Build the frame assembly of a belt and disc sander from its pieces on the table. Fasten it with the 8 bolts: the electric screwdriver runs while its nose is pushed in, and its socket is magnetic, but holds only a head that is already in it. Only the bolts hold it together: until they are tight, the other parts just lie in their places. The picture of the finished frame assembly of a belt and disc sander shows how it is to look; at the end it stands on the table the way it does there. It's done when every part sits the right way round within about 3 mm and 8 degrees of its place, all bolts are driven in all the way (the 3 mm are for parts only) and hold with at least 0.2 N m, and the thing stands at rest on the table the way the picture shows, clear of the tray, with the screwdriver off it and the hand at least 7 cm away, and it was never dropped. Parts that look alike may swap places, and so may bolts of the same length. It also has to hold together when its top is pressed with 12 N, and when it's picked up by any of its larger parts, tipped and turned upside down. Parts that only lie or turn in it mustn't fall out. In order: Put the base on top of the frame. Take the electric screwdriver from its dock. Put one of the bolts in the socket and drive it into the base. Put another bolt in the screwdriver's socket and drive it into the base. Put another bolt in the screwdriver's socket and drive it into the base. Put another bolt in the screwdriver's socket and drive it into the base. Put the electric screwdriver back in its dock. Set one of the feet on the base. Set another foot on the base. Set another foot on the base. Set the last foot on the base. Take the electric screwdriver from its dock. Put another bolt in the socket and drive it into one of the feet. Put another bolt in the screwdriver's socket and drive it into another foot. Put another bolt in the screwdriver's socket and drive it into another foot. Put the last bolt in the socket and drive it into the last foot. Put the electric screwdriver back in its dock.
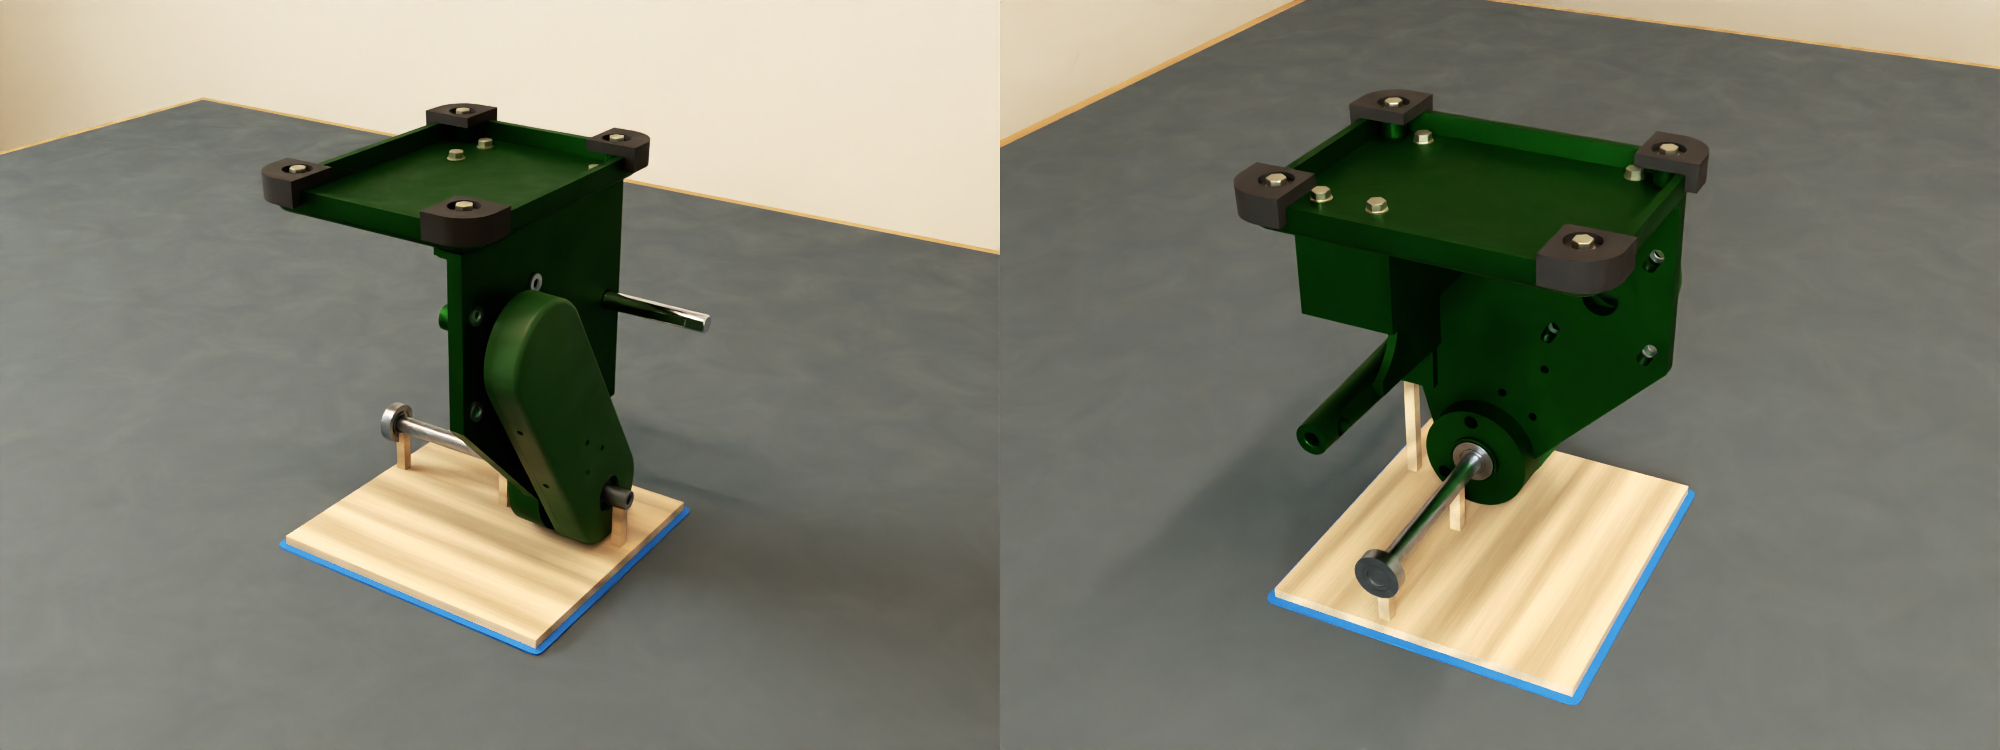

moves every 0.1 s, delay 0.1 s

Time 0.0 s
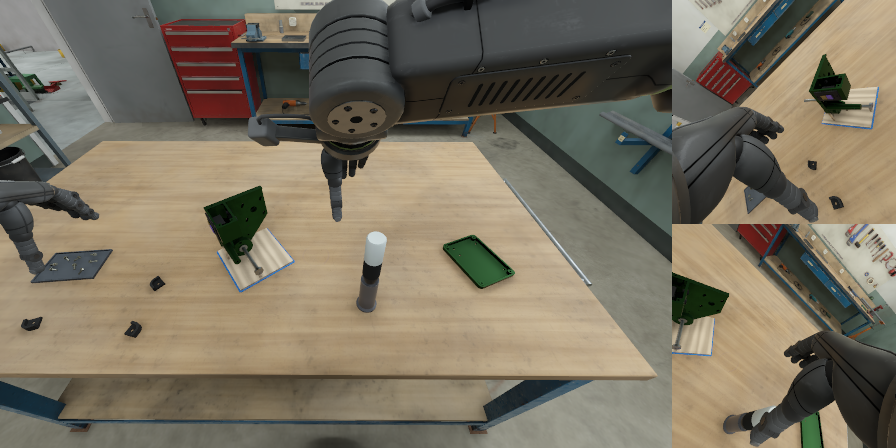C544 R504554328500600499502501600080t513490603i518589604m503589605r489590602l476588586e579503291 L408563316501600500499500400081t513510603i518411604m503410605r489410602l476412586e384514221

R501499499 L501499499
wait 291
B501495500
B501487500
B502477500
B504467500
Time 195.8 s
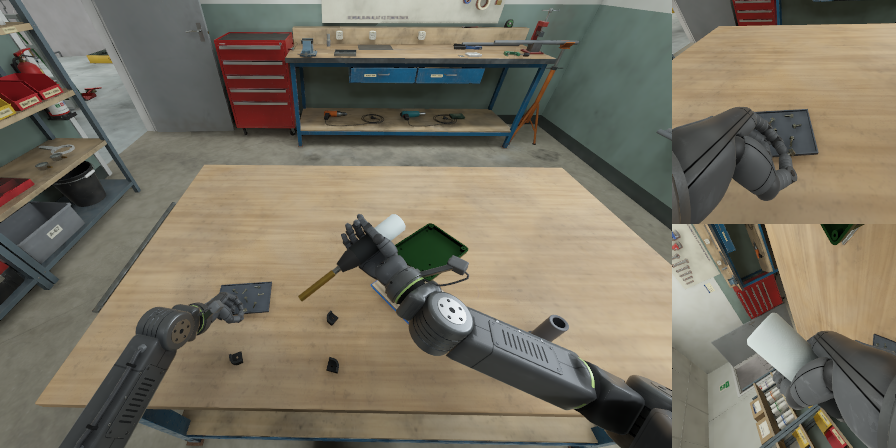C543 R508581334442436550486568572000t515544598i517546604m504538600r490543603l477565592e600606264 L442655329563578505532481407000t515466589i516454590m505463554r491464548l482465544e408621231

R479519495520502490500t508528476r499501500 L516493485499512484500
R480518494521502490500 L516493485499512484500i500503499
R480518494522501490500 L516493485499512484500
R480518494521501490500r501497499 L516494485499512485500
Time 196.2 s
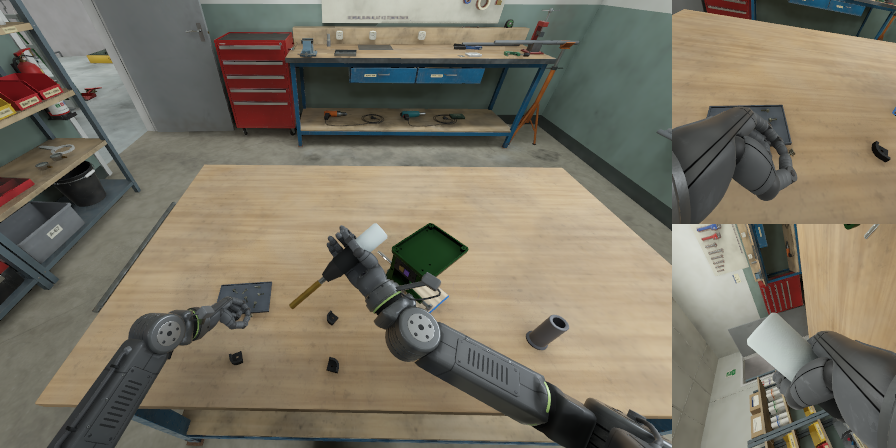C543 R501587332436432535494550586000t515544598i517546604m504538600r489544603l477565592e590616258 L448652324576565495515475404000t515466589i516454590m505463554r491464548l482465544e405619230

R481518495521501490500r501496499 L516494486499512485500
R482517495520501490500 L515494486499511486500
R485514495518501492500r500499500 L513495488499509487500
R488511496515500493500r500502501l499499500 L511496490499508490500
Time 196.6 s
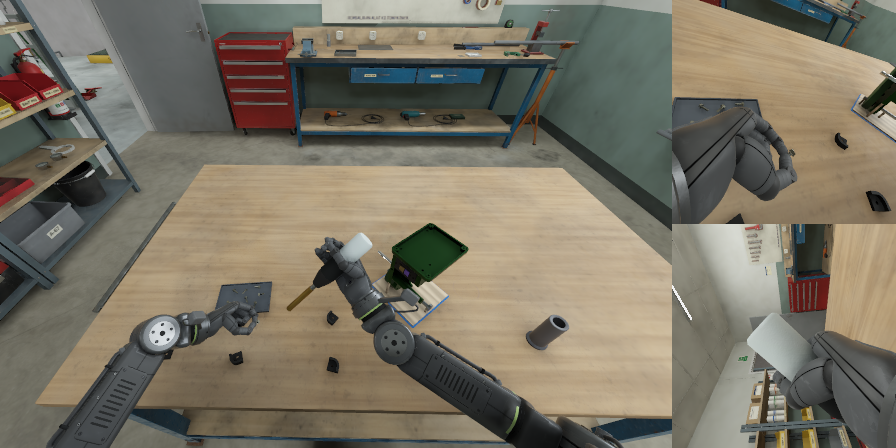C543 R494594331429433520500529596000t515544598i517546604m504538600r490542603l477565592e584621256 L453650320584552484499473404000t515466589i516454590m505463554r491464548l482465544e404619230

L507497494499505493500
R497502498505500497500
Rr500498499l501499500
Rr500497499
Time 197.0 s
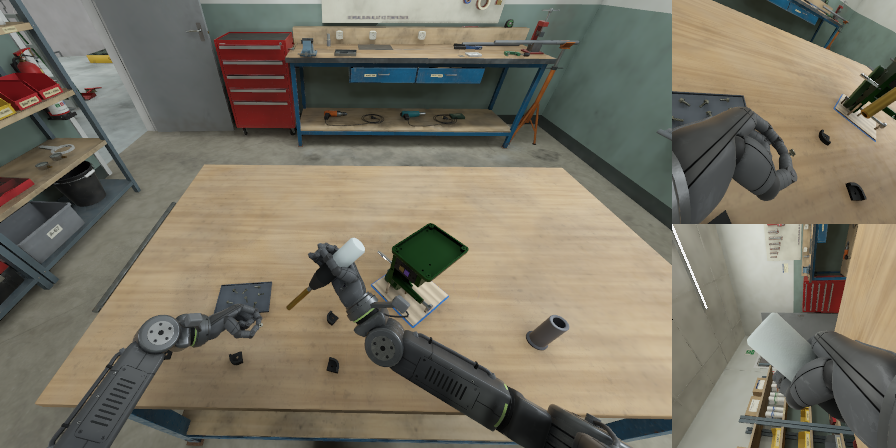C544 R492596330426434515501521598000t515544598i517546604m504538600r490545604l476564592e583620259 L455650318586547480493472404000t515466589i516454590m505463554r491464548l482465544e405619230

R501498499500500500500
hold
Rr500499500 Lt500498500
Rr501500500l499500500
Li501503498
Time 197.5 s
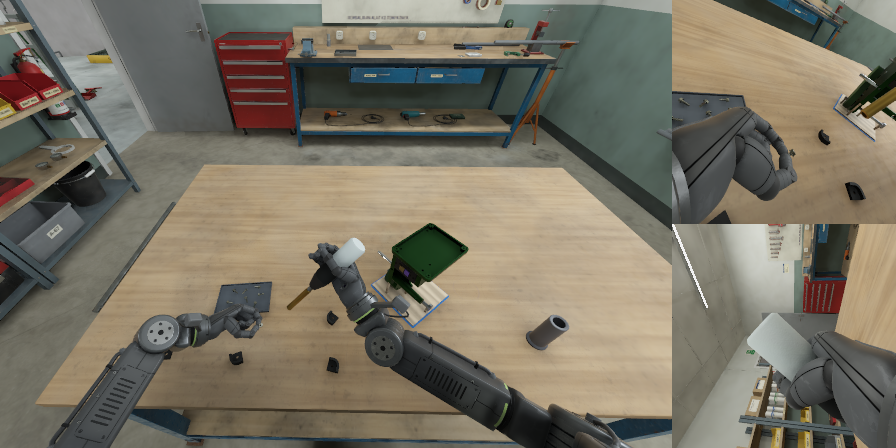C543 R492595330426434515501521598000t515544598i517546604m504538600r489544604l476564592e583620259 L455650318586547480493472404000t515466590i516454590m505463554r491464548l482465544e405619231

hold
Rr500498499l501499500 Li501504498
Rr500497499
hold
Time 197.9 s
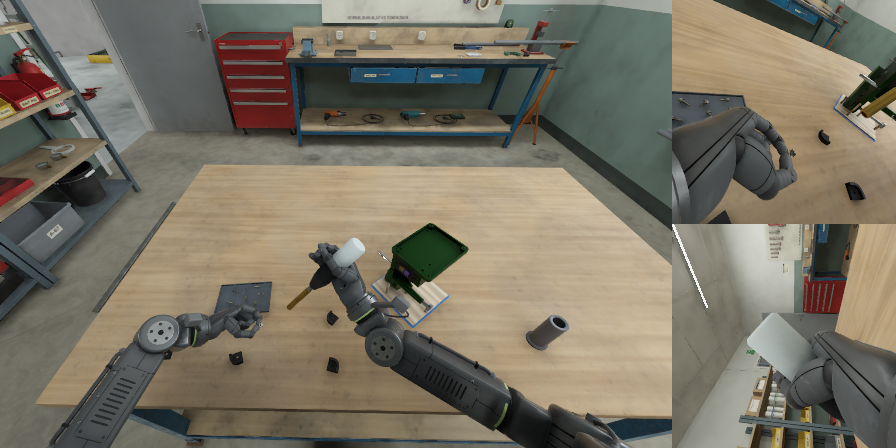C543 R492595330426434515501521598000t515544598i517546604m504538600r490543603l476564592e583620259 L455650318586547480493472404000t515466590i516454591m505463554r491464548l482465544e405619231

Rl500499500 Lt500497499
Rr499500500
hold
hold
Rr501499500
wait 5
Rt508528477
hold
R500499498
R495504497502499501500
R488511494504498502500 L501499499
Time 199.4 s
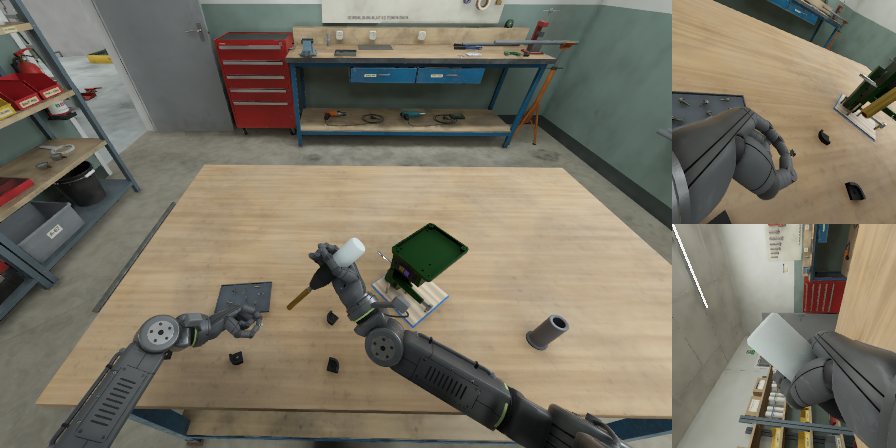C543 R492596330426434515501521598000t515544598i517546604m504538600r490544604l476563592e583620259 L455650318586547480493472404000t515466590i516454591m505463554r491464548l482465544e405619231

R480517491506497503500
R475522489507496503500 L502499499
R474523489506496503500
R476522490505496502500 L502499499
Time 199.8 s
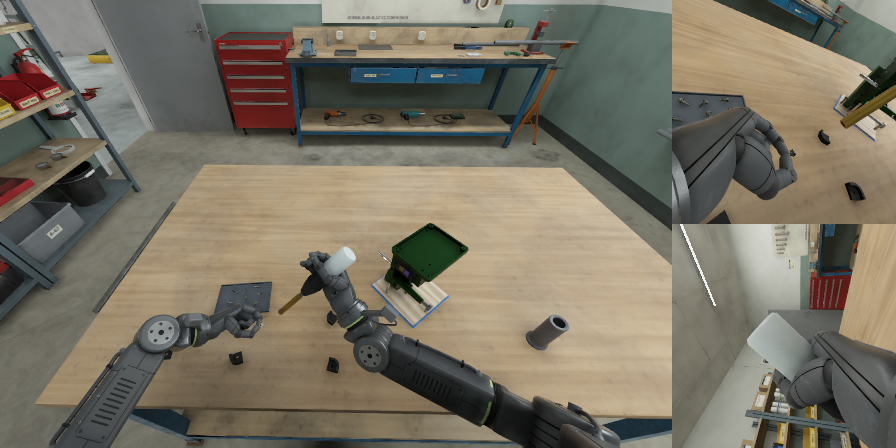C543 R486602327428431508497514599000t515544598i517546604m504538600r490544604l476563592e577620264 L455650318586547480493472404000t515466590i516454591m505463554r491464548l482465544e405619231

R482517492504497501500
R487512495 L502498499
R493506497
R497502498
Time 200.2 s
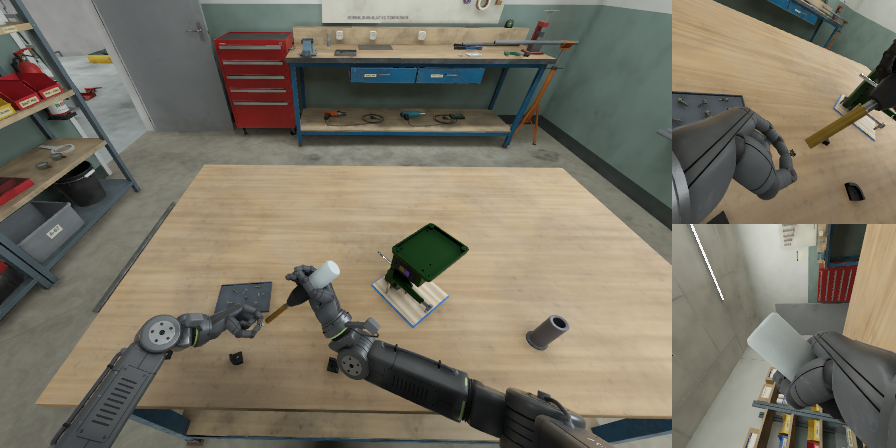C543 R480608325430429502494510599000t515544598i517546604m504538600r490544604l476563592e572621266 L456650318586547480493472404000t515466590i516454591m505463554r491464548l482465544e405619231

L500498499
hold
hold
Rr500498499
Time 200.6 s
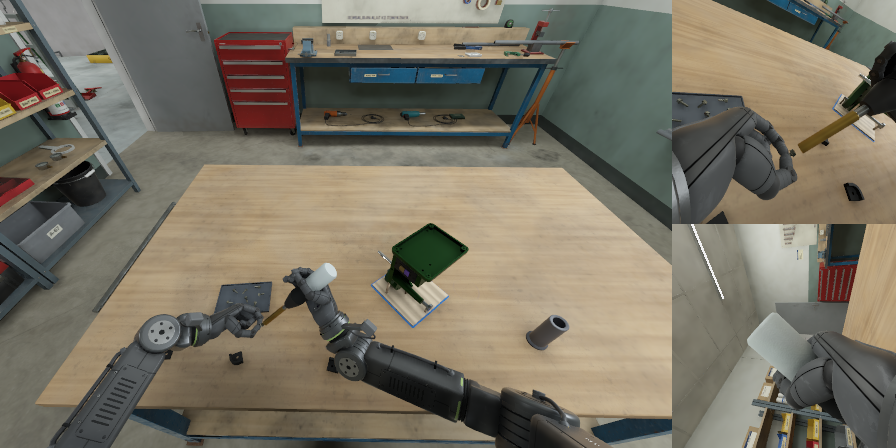C543 R479608325429429503494510599000t515544598i517546604m504538600r490543603l476563592e572621266 L455649318586547480493472404000t515466590i516454591m505463554r491464548l482465544e405619231

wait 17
L502499499
L503499499
L504498499
L504498499
L504497499
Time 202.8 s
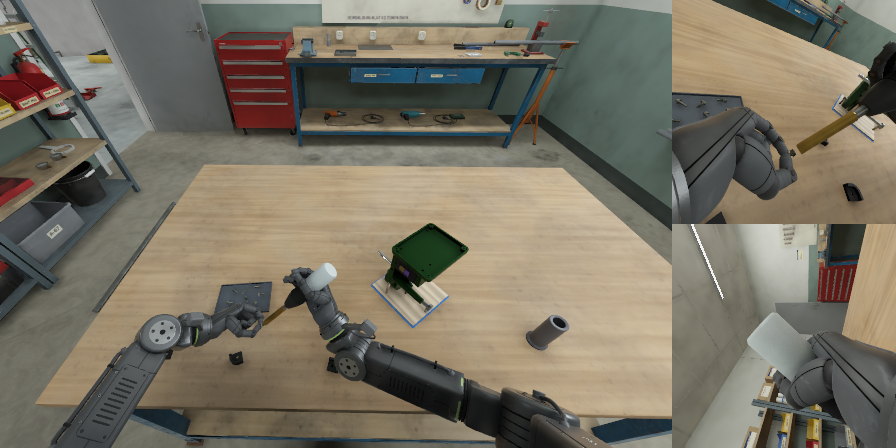C543 R479608325429429503494510599000t515544598i517546604m504538600r490543603l476563592e572621266 L456649318586547480493472404000t515466590i516454591m505463554r491464548l482465544e405619231

hold
L503498500
Lt501497499
L502499500
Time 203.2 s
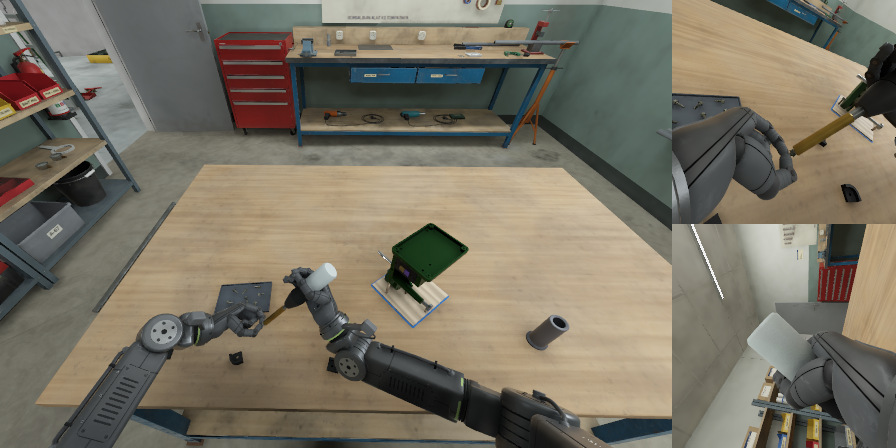C543 R479608325429429503494510599000t515544598i517546604m504538600r490543603l476563592e572621266 L457649319586547480493472404000t515466590i516454591m505463554r491464548l482465544e405619231

hold
hold
L500498499
hold
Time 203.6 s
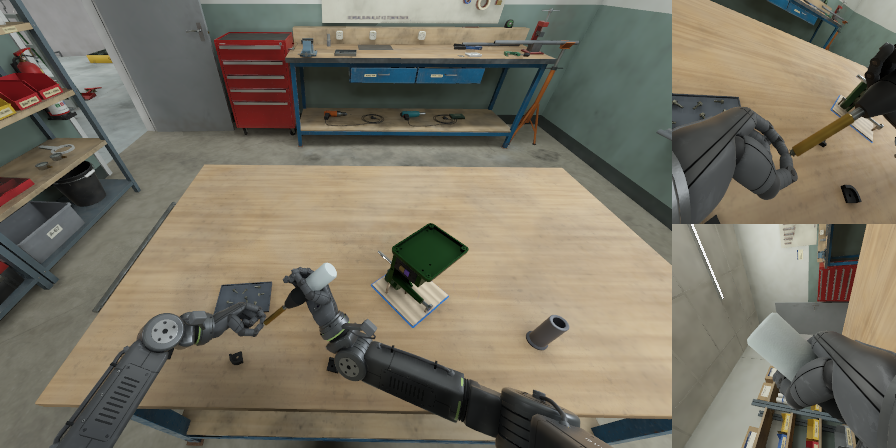C543 R479608325429429502494510599000t515544598i517546604m504538600r490543603l476563592e572621266 L457648319586547480493472404000t515466590i516454591m505463554r491464548l482465544e405619231

L500498498
hold
hold
L501499498
hold
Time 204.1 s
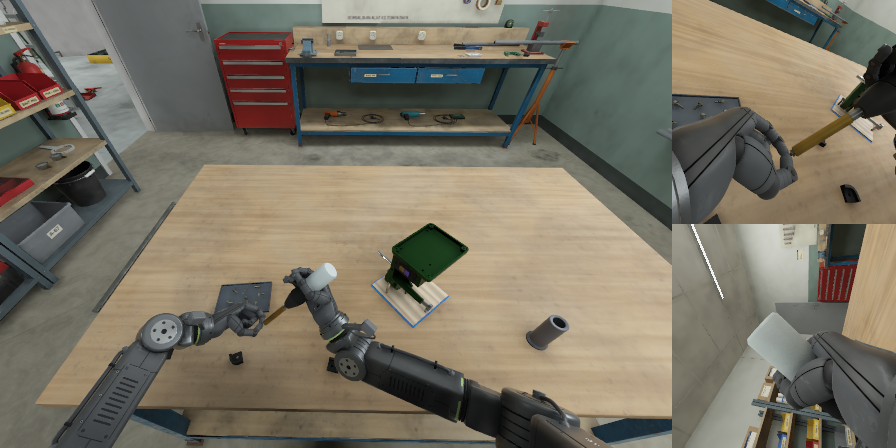C543 R479608325429429503494510599000t515544598i517546604m504538600r490543603l476563592e572621266 L457648319586547480493472404000t515466590i516454591m505463554r491464548l482465544e405619231

L502500498
Lt500497498
L502500499
L501499500
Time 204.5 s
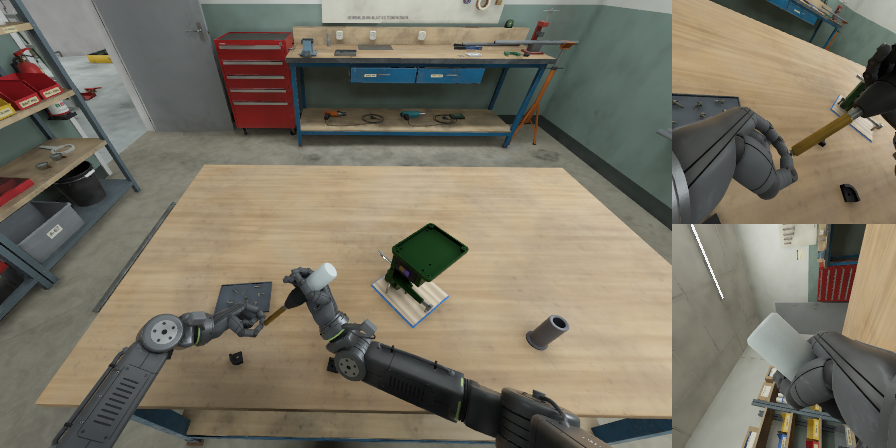C543 R479608325429429503494510599000t515544598i517546604m504538600r490543603l476563592e572621266 L457648318586547480493472404000t516466591i516455590m505463554r491464548l482465544e405619231

hold
L501498500
hold
hold
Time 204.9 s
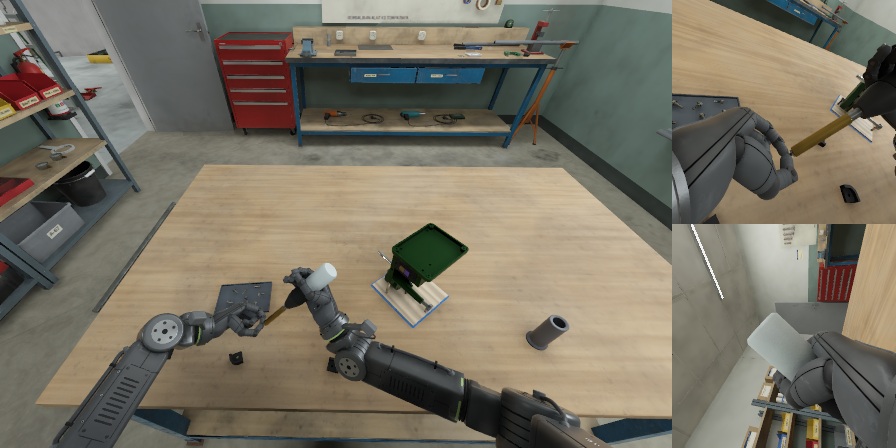C543 R479608325429429503494510599000t515544598i517546604m504538600r490543603l476563592e572621266 L457648319586547480493472404000t516466591i516455590m505463554r491464548l482465544e405619231

Li500503499
L501499499
hold
hold
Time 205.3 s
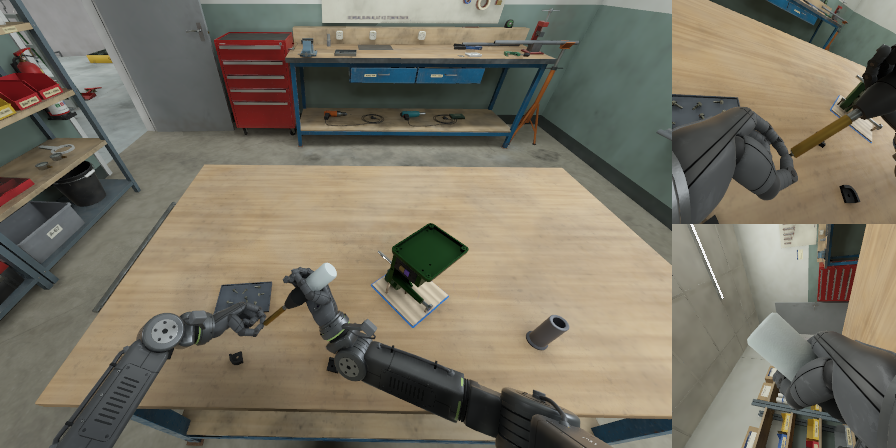C543 R479608325429429503494510599000t515544598i517546604m504538600r490543603l476563592e572621266 L457648319586547480493472404000t515466590i516455591m505463554r491464548l482465544e405619231

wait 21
L501499499
hold
L502499499t500497499i500502499
Lt500499500i500501500
L502499499t500501500i500499500
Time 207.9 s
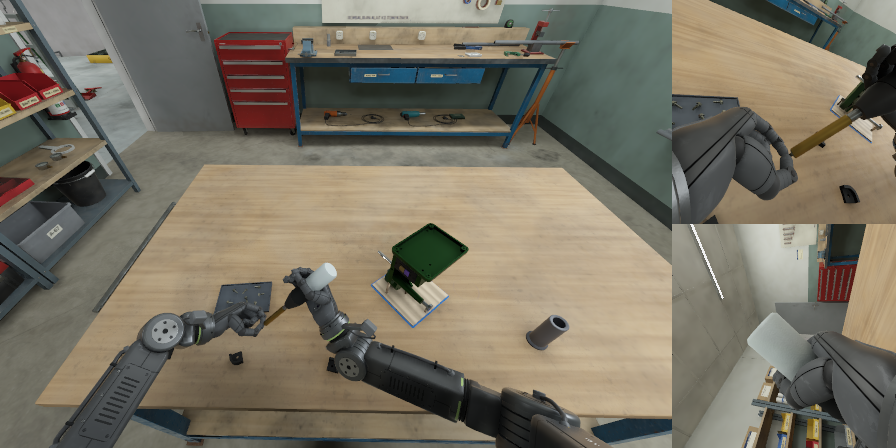C543 R479608325429429503494510599000t515544598i517546604m504538600r490543603l476563592e572621266 L458648319586547480493472404000t515466590i516455591m505463554r491464548l482465544e405619231

Lt500502500i500498500
hold
hold
Lt500504500i499497500m500501502r500500501l500500501
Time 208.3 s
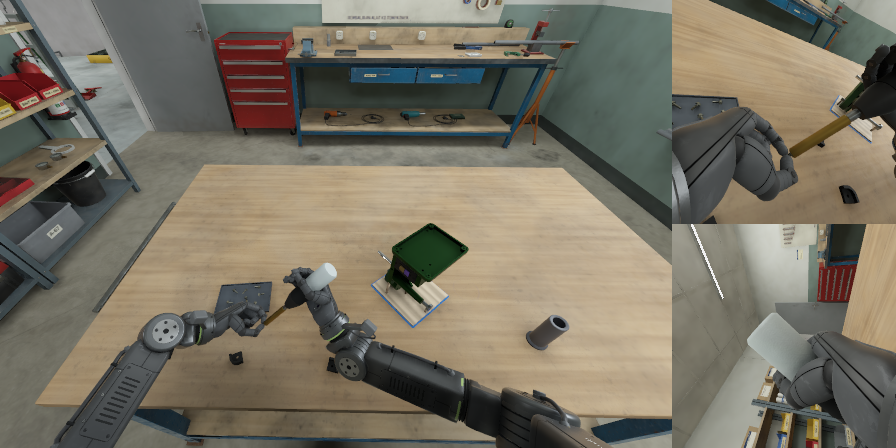C543 R479608325429429503494510599000t515544598i517546604m504538600r490543603l476563592e572621266 L458648319586547480493472404000t515468591i516453591m505463554r491464548l482465544e405619231

L499499500t500504500i499496500m500500505l500500502
R501498499 L496499500m500501506r500502503l501502504
R502497500 L492500500t500503500i500497500m500500502r500501503l500501503
R504494500 L488500501501500502500t500503500i500498500m500500502
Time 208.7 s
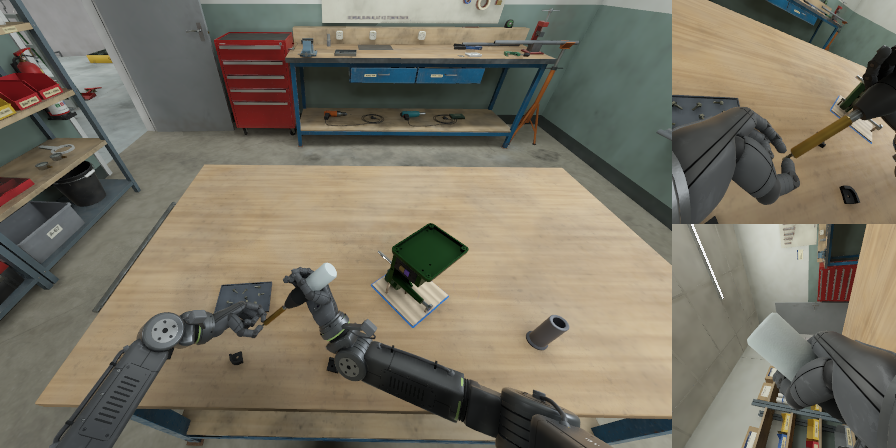C543 R479608325429429503494510599000t515544598i517546604m504538600r490543603l476563592e572621266 L457648319586547480493472404003t515472591i515449591m505464559r491465551l482467547e405619231

R510488502500501498500 L484500504502500505500i500498500m500500502r500500502l500500501
R517481504500502496500 L482499508503500509500t500503500i500498500m500500503l500500501
R526471507500504493500 L481499514505500513500r500500502
R533462510500505490500 L482499519506500517500t499502500i499498500l500500501
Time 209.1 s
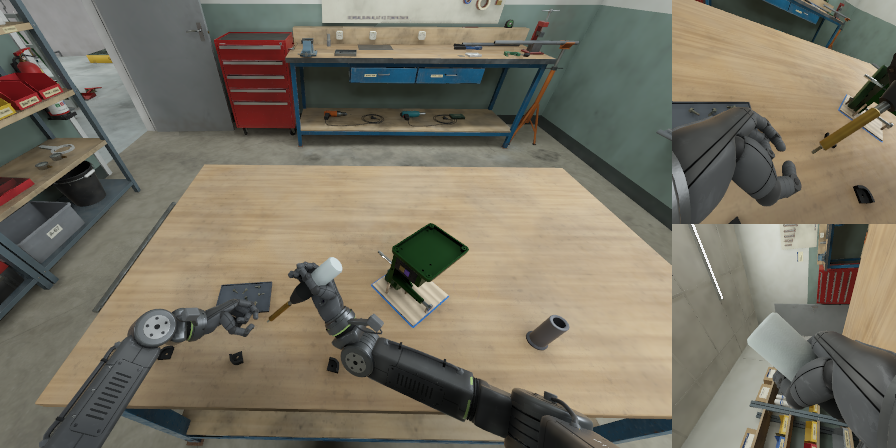C543 R484603326427432504497510599000t515544598i517546604m504538600r490543603l476563592e577620264 L451648322582554481495475403008t515475590i515446591m505464562r491465553l481466548e402617233

R538455512500506488500 L484498522507501520500r500501502l501501502
R540452512500506486500 L486498522507501521500t499502500i499498500
R537455509500505487500 L487498521507500520500t500502500
R534459507500505488500e510503476 L488499518507500518500i500499500
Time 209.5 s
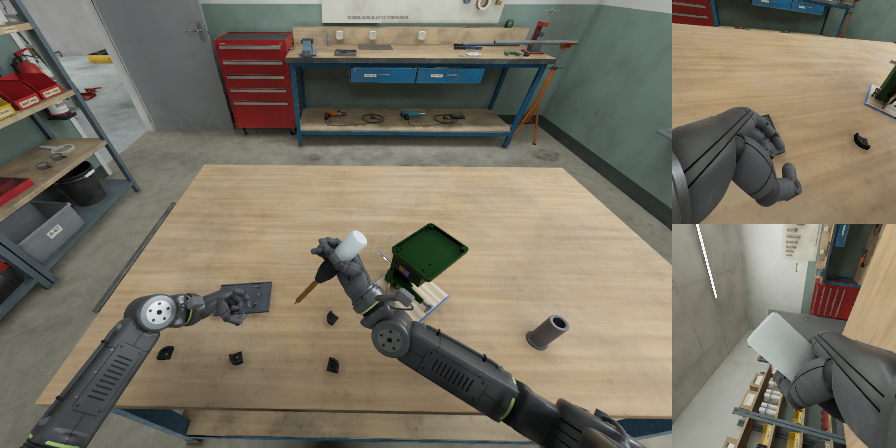C544 R495591331419443510504511599000t515544598i517546604m504538600r490543603l476563592e586618260 L445649329569571485498481402010t514477590i514444591m505463562r492466555l482467550e400615238

R533459505501505489500i499472483 L488500518506500518500i500499500
R535456506502505487500 L487503520507500519500
R539456510501506485500 L485505523508500521500
R546463514499508483500 L485509524508500523500
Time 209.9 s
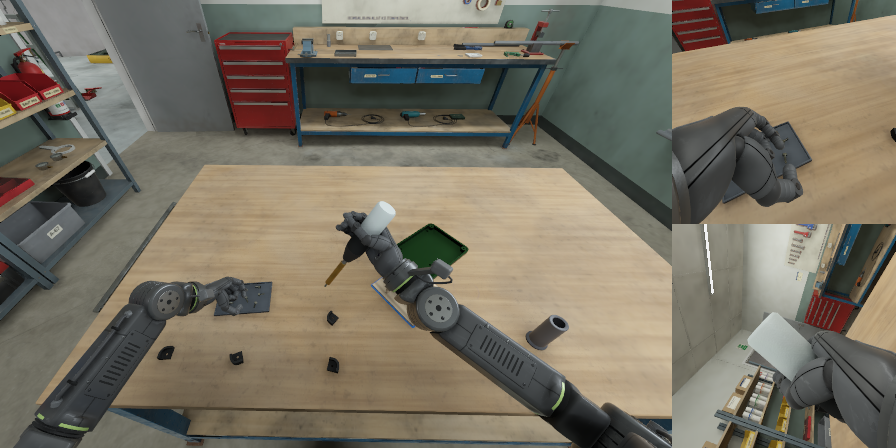C543 R506577333412454513511508599000t515544598i517546604m504538600r490543603l476563592e595614258 L441650336552585491501488401012t514478590i514443591m505463562r492466555l482468550e399614243

R551472514499509482500l500499500 L485511524508500523500
R553481513499509481500 L485514524508500523500
R554490513500509480500 L484517524508500523500
R554497514500509480500 L485518523508500523500
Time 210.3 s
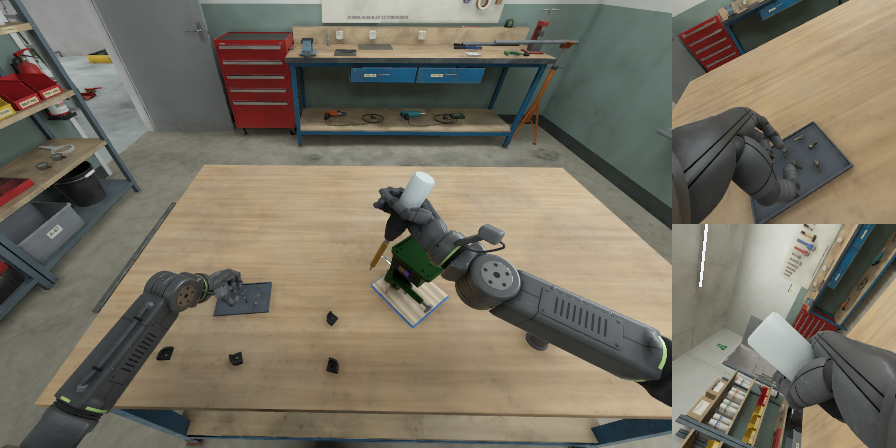C544 R524569339406477524523506597000t515544598i517546604m504538600r490543603l476563592e617583261 L433655345525597500503499400012t514478590i514443591m505463562r492466555l482468550e401615250

R552503514500509482500 L486518521508500521500
R544507512500507484500 L488515519507500518500
R534509509500505488500 L491512515505501514500
R521510506500504492500 L495507509503500509500
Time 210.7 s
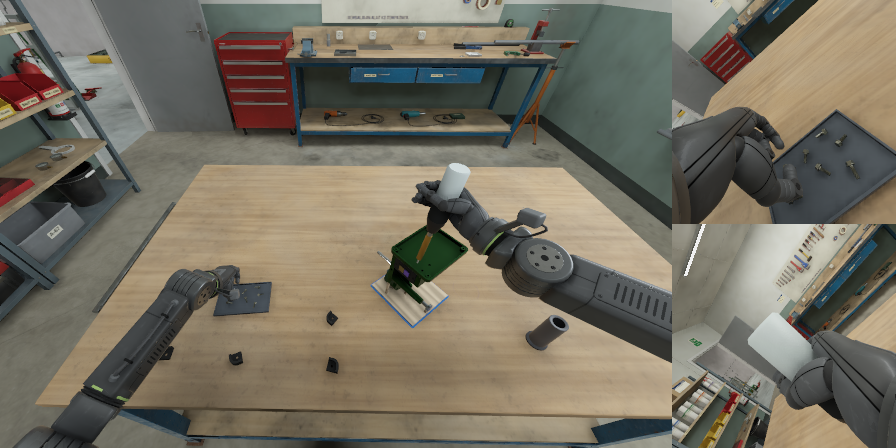C544 R539572344406494532532500595000t515544598i517546604m504538600r490543603l476563592e623572254 L429660353504600508502508400012t514478590i514443591m505463562r492466555l482468550e405616254

R511510503500502495500
R504507500 L499500500501500502500
hold
hold
